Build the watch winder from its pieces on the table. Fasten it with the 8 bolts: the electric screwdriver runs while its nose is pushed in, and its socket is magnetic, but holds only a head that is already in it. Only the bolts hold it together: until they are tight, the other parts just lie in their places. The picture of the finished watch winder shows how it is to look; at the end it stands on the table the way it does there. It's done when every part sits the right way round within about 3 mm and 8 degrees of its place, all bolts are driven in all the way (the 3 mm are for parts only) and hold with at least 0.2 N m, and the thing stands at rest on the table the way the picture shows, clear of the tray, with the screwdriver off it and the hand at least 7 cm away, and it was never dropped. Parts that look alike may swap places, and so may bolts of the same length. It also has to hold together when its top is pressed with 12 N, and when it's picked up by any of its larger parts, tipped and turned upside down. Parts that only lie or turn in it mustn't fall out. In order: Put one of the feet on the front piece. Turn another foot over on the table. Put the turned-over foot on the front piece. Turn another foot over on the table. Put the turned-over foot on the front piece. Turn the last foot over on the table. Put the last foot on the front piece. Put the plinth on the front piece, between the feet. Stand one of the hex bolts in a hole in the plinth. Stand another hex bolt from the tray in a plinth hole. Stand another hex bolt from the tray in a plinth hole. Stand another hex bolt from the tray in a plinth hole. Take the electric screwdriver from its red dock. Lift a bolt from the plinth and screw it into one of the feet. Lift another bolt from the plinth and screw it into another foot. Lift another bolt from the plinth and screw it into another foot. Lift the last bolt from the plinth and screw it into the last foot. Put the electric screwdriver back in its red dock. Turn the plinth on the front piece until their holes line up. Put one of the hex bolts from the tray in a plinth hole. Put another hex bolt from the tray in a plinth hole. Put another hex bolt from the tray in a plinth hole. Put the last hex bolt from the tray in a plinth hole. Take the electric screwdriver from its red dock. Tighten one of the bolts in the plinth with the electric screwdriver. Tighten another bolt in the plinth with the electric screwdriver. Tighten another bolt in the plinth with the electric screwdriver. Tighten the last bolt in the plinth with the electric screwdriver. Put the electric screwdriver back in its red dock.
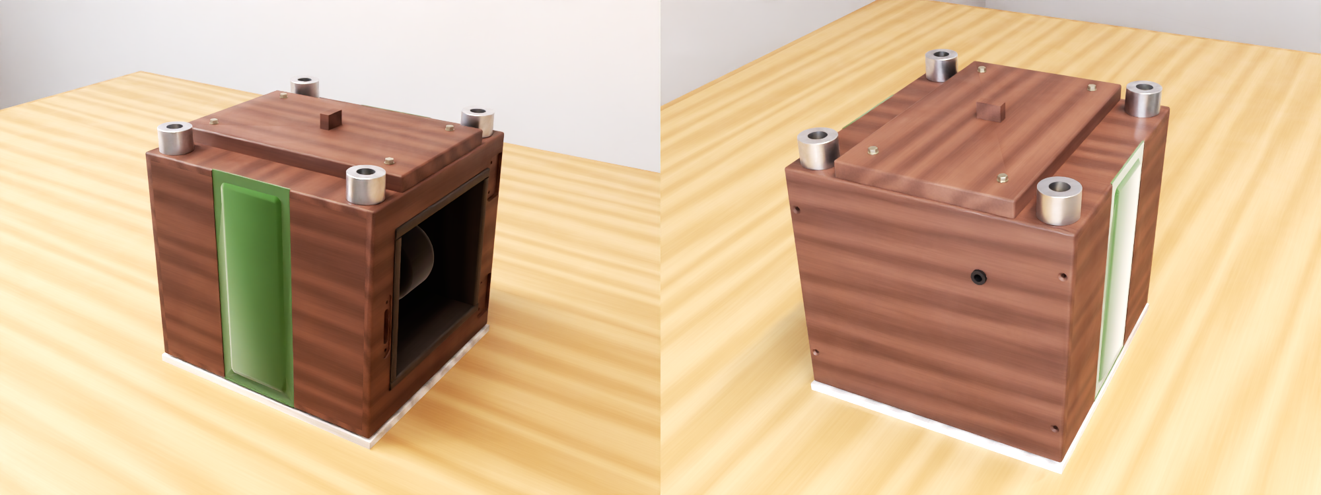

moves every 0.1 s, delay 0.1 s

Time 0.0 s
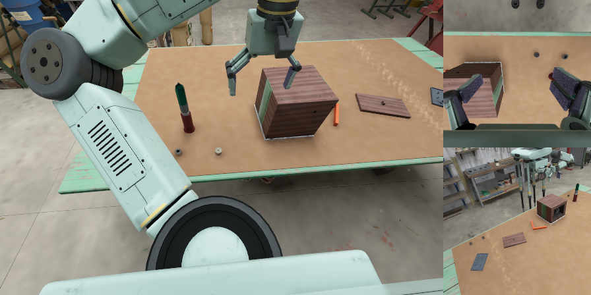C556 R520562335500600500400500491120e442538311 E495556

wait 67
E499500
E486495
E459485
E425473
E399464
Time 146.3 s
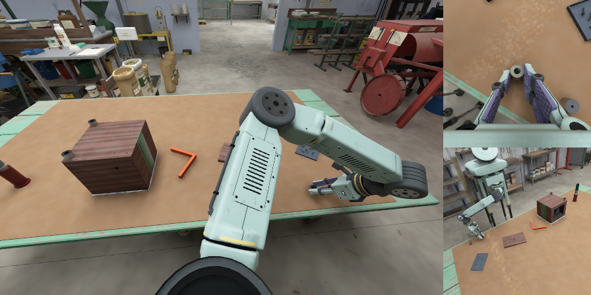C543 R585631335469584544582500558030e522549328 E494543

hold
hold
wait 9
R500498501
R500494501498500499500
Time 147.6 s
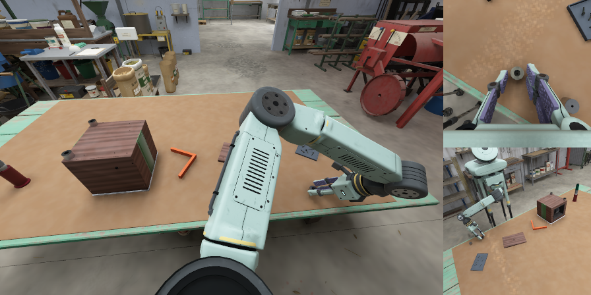C543 R585631335469584544582500558036e522549328 E494543

R500491501495500497500
R499493502491500493500
R498497503488499491500
R497499502486500491500
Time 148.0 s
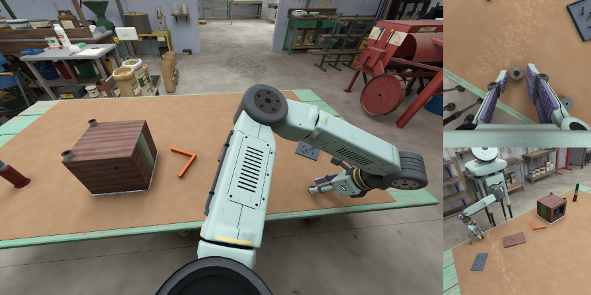C543 R585628336473589538582500558036e517548329 E494543

R498499502486500490500
R498499502486500490500
R498499502487500490500
R498499502488500491500
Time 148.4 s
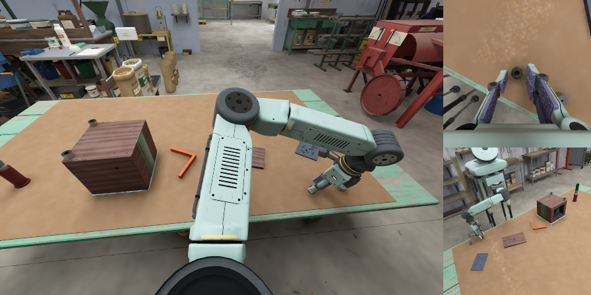C543 R584628337487597518581500558036e504552332 E494543

R498499502489500492500
R499500502492500495500
R499500502495500496500
R499500500497500498500
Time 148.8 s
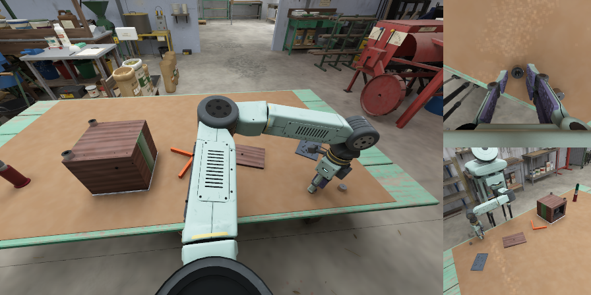C543 R584627337498600503581500558036e495557334 E494543

R499500500498500499500
hold
hold
hold
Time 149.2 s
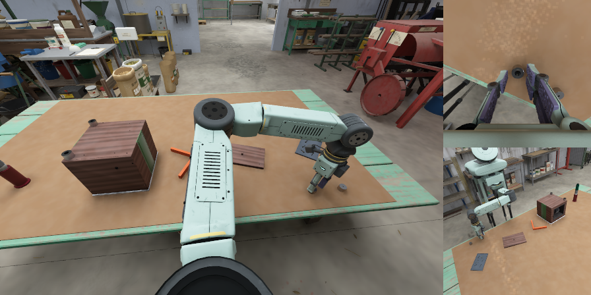C543 R583627338500600500581500558036e493558334 E494543

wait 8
R501502500
R501505499
R501507499
R501507500
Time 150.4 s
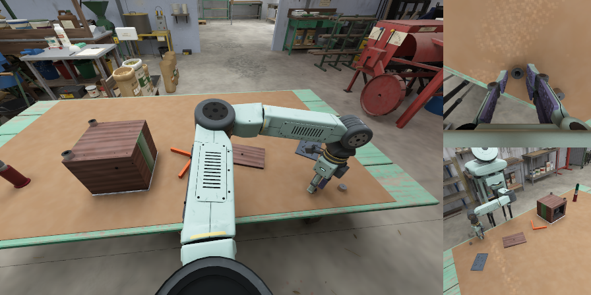C543 R584629337500600500581500558036e494559335 E494543

R501506500
R501504500
R500502500
hold
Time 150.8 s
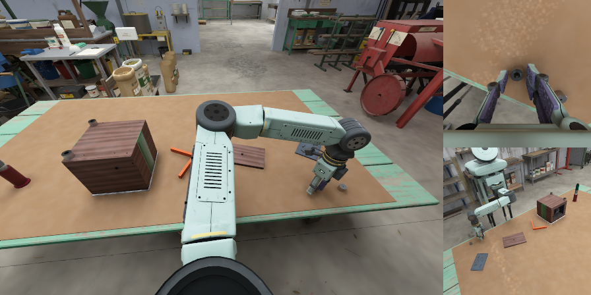C543 R584631338500600500581500558036e494560335 E494543

R500500500500500500464
hold
R500500500
hold
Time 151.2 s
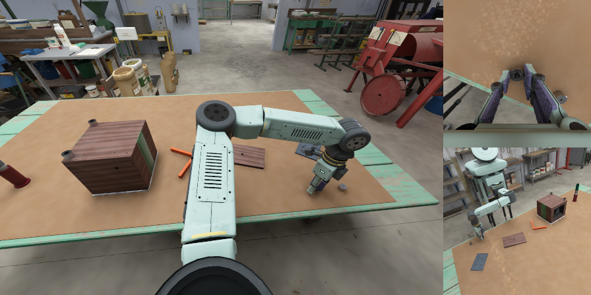C543 R584631338500600500581500558025e494560335 E494543

hold
hold
hold
hold
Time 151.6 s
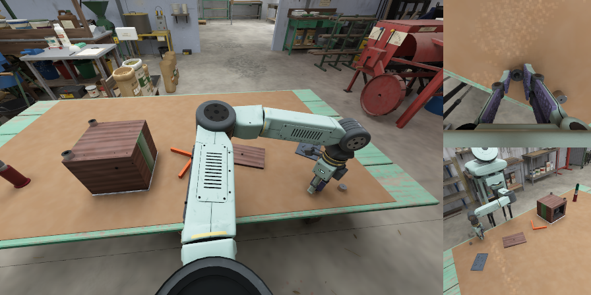C543 R584631338500600500581500558024e494560335 E494543

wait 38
R500499500
R500494501
R498488502
R493484504
R484482509
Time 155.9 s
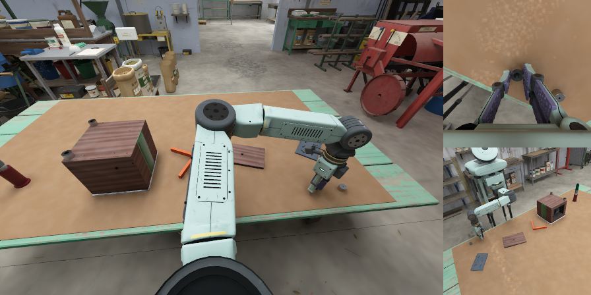C543 R584628338500600500581500558024e494559335 E494543

R471481516
R461481522
R457482524
R454482525
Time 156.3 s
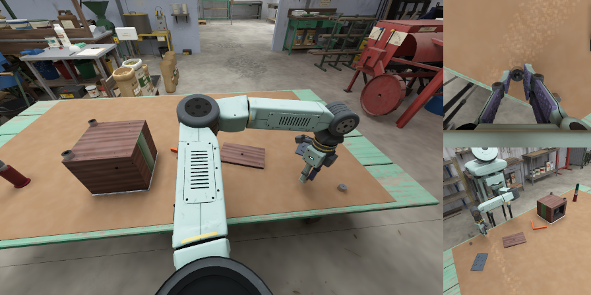C543 R573620344500600500581500558024e483555333 E494543

R452482525
R453483524
R454483523
R454483522e469499486
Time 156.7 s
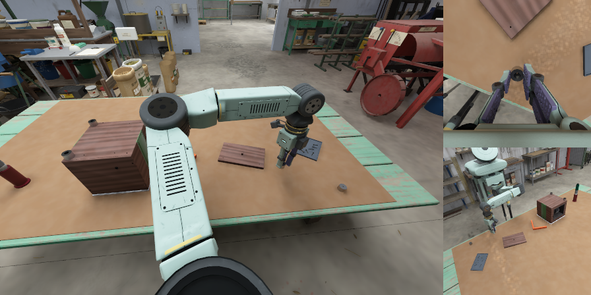C543 R552613355501600500581500558024e466552327 E494543

R453482520
R452482518
R453481517
R453480517
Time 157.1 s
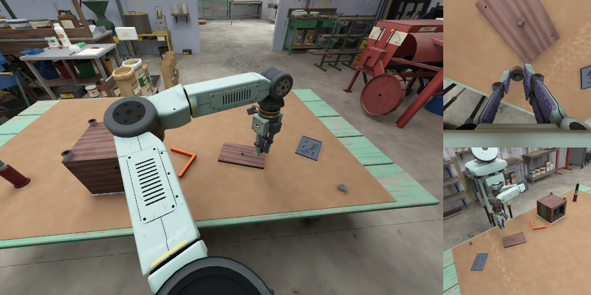C543 R532605363500600500581500558024e453551321 E494543

R453480517
R454480515
R452477514
R451475513
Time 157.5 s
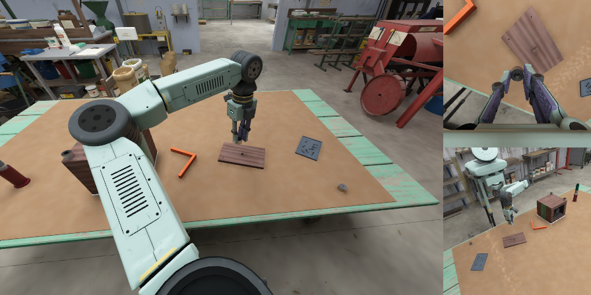C543 R512596371500600500581500558024e443549313 E494543

R452476512
R453479511
R451479510
R451478510e491498489
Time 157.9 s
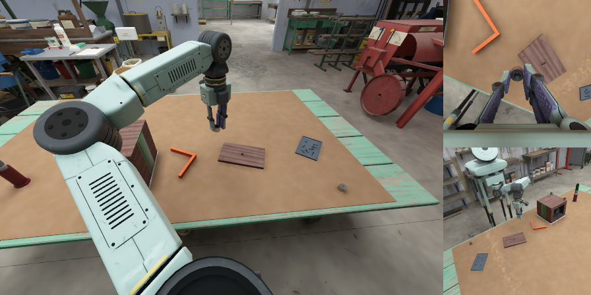C543 R491586376500600500581500558024e437546306 E494543

R451479510
R448482510
R448486508
R446489506
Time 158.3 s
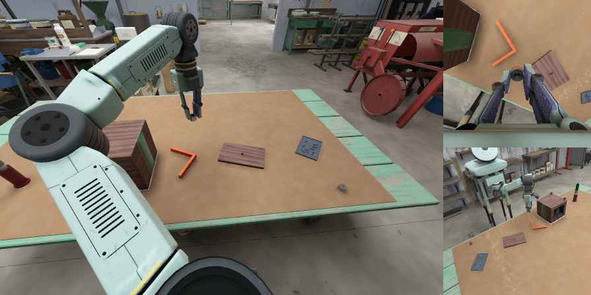C543 R470577380501600500581500558024e434545302 E494543

R446494504
R446498502
R447502500
R450504499
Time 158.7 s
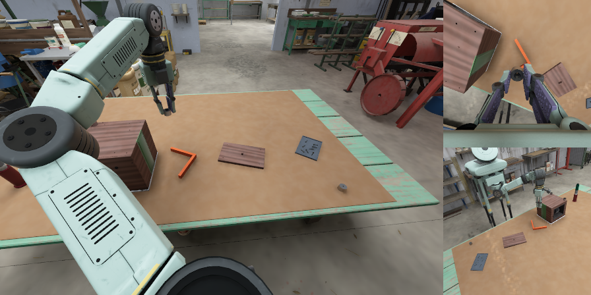C543 R446574382501600500581500558024e431544299 E494543

R453505499
R459506499
R472508500
R485509501
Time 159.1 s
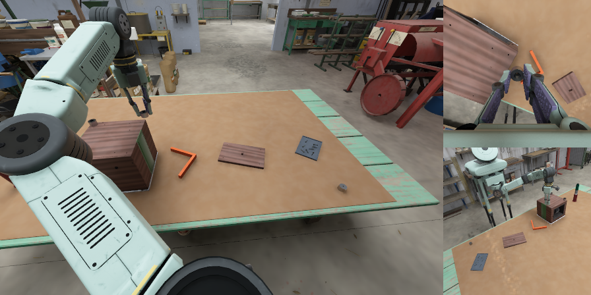C543 R426576381501600500581500558024e429546297 E494543

R494508500
R499506500
R500503500
hold
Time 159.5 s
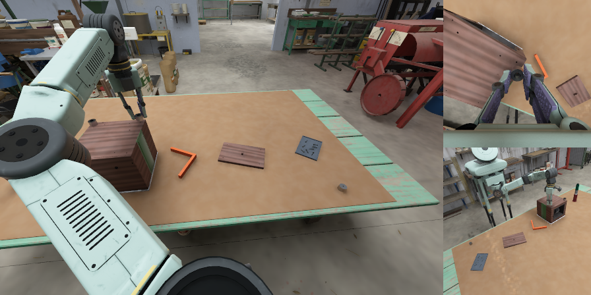C543 R422579382500600500581500558024e428548296 E494543

hold
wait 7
R498500502
R497501503
R496501504
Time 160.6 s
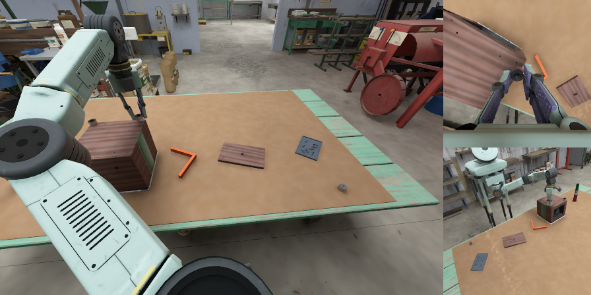C543 R422579382500600500581500558024e428548297 E494543

R497501504
R497501504
R497501504
R497502503
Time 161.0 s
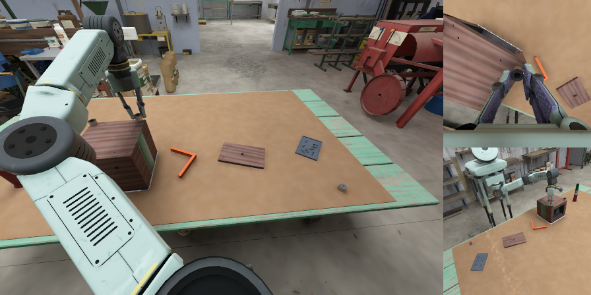C543 R421580384500600500581500558024e429548299 E494543

R498504501
R499505500
R500506500
R500506500
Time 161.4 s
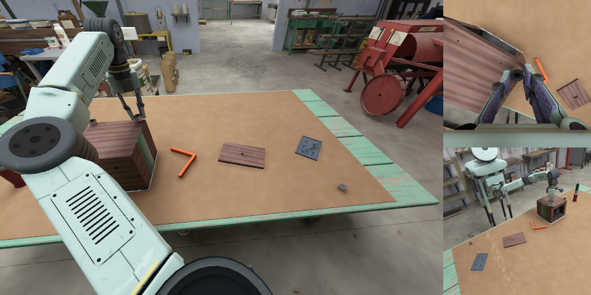C543 R420581384500600500581500558024e429549299 E494543

R500506500
R500506500
R500505500
R500500500
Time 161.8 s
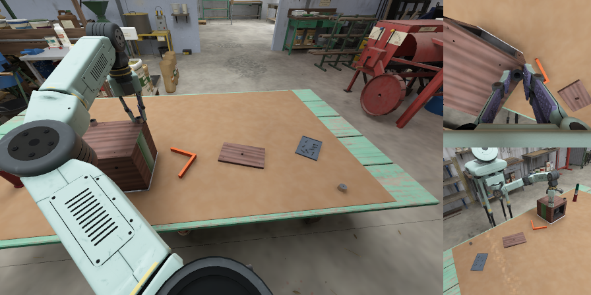C543 R420584384500600500581500558024e428550299 E494543

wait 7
R500501500
hold
hold
hold
hold
hold
R500501500500500500515
R500501500500500500509
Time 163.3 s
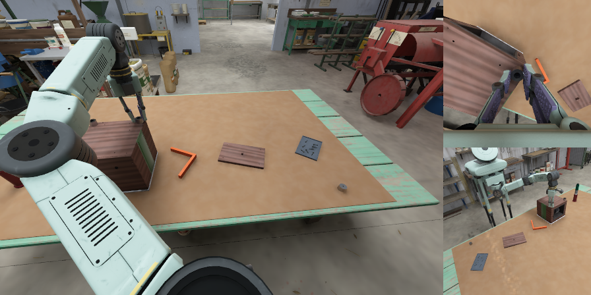C543 R420584384500600500581500558024e428550299 E494543

hold
hold
hold
hold
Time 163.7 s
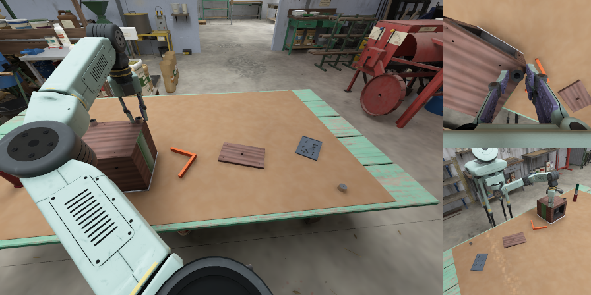C543 R420584384500600500581500558033e428550298 E494543

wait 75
E499500
E484500
E456500
E423500
E399500
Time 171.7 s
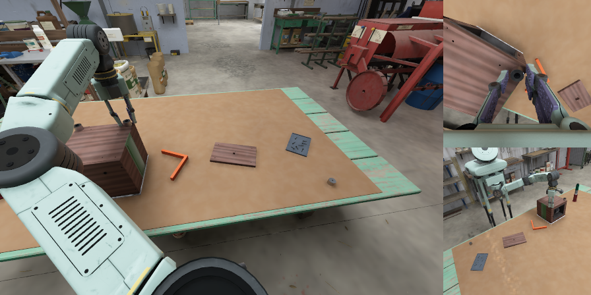C543 R405584376500600500575500566033e421550291 E488543

E394500
E408500
E439500
hold
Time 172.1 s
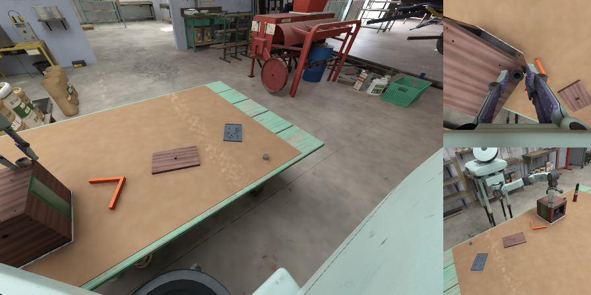C543 R353584325500600500542500591033e403550254 E464543

hold
hold
hold
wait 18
R500499500500500500505
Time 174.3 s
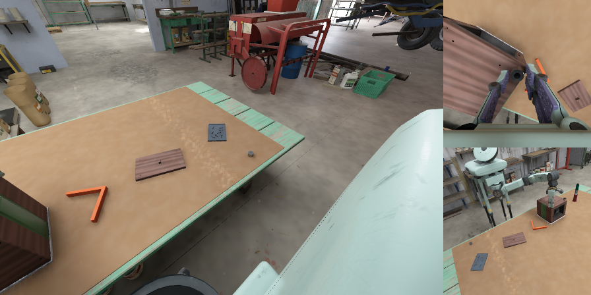C543 R347584314500600500535500594033e401550248 E460543

R500495500
R500491501
R503486501
R510485503500500499500
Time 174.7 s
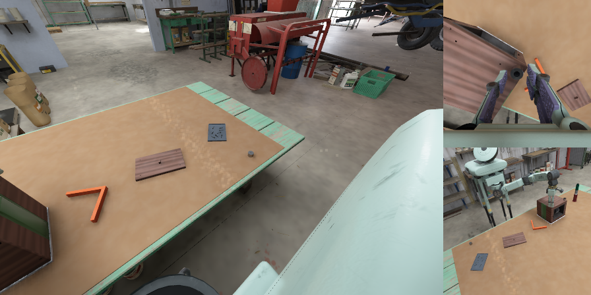C543 R347582315500600500535500594038e402549249 E460543

R525490510
R540498517499500498500
R548504519499500497500
R550508519499500496500
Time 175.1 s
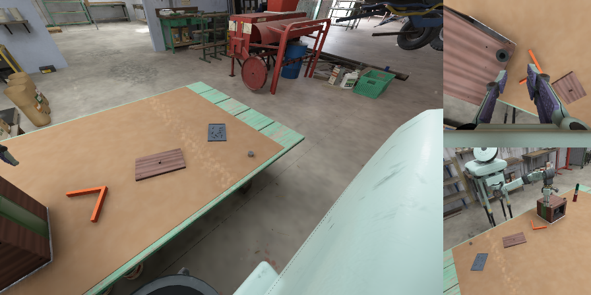C543 R359578320502600499535500594038e402547247 E460543

R551511518499500496500
R551512518499500496500
R551512519499500496500
R551512520499500496500
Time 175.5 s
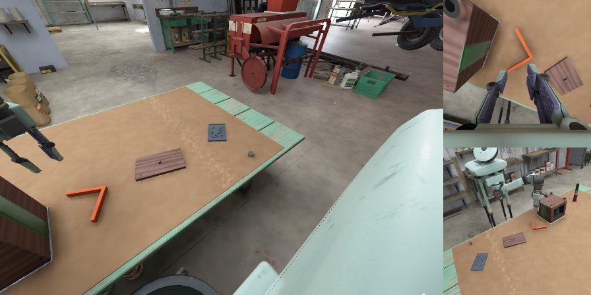C543 R381583327506600498535500594038e402548246 E460543

R551512520499500496500
R552512520499500496500
R551512519499500497500
R551512519499500497500
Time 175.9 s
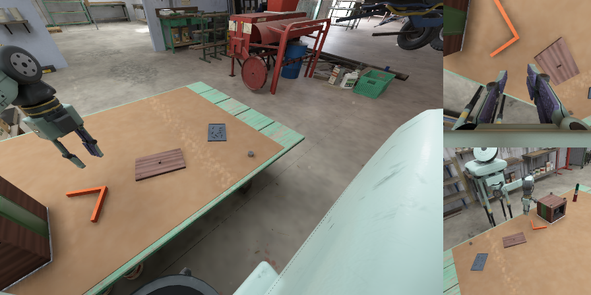C543 R402588336510599496535500594038e402549250 E460543

R551512520499500496500e501506522
R550512521499500496500
R551513521499500496500
R549513521499500497500
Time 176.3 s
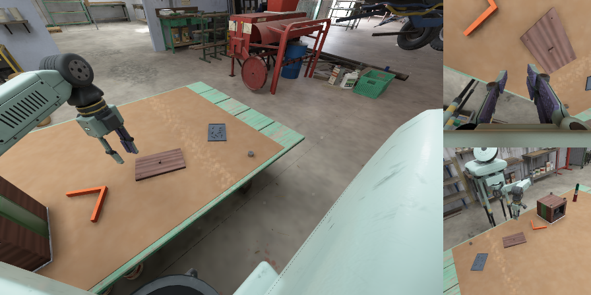C543 R425593344515599494535500594038e403551259 E460543

R549512521499500497500
R550512521499500496500
R550512520
R551512521500500497500
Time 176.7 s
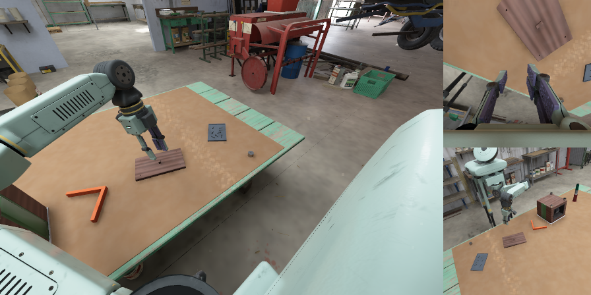C543 R446599353519598492535501594038e406552271 E460543

R550512520500500496500e512509532
R550512520499500496500
R549511519499500497500
R551510518500500497500
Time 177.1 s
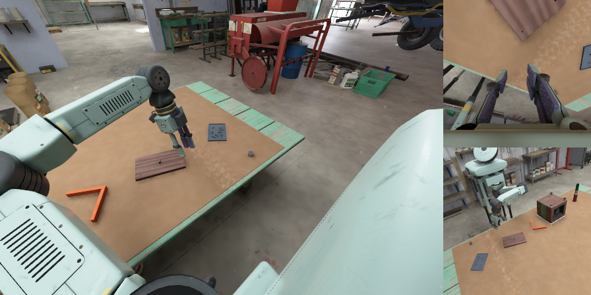C543 R468604362523597490536501593038e411554286 E460543

R550511518500499497500
R549512519499499497500
R549513520499500497500
R551513521500500496500
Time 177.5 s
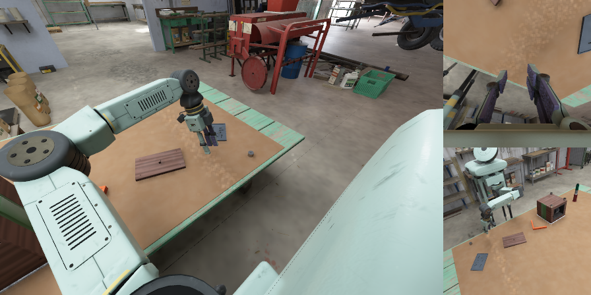C543 R489609370527596489535501594038e421556300 E460543

R550514520500500497500
R548515520500500497500e530514529
R548515519500500497500
R548517519500500497500
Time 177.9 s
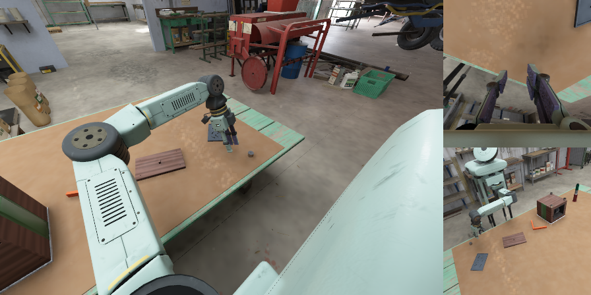C543 R511615378532594487535501594038e434562314 E460543

R543518517500500497500
R536519514
R521517508
R510515504500499499500
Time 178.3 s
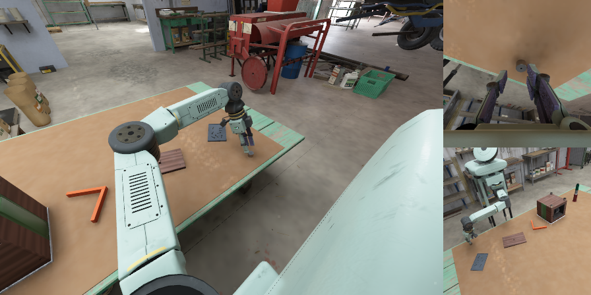C543 R528623385534593486536501593038e448567323 E460543

R502511503
R500508501
R499504500501500500500
R499501500
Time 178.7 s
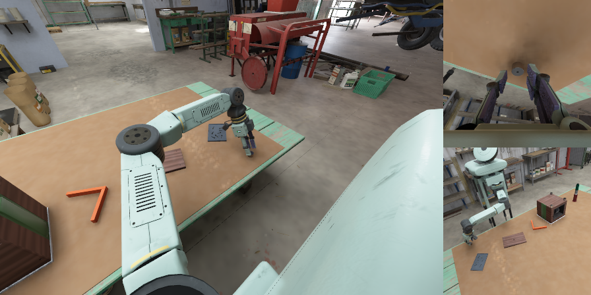C543 R529627385535593487535500594038e449570324 E460543

hold
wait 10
R500502500
R501504501
R501505501
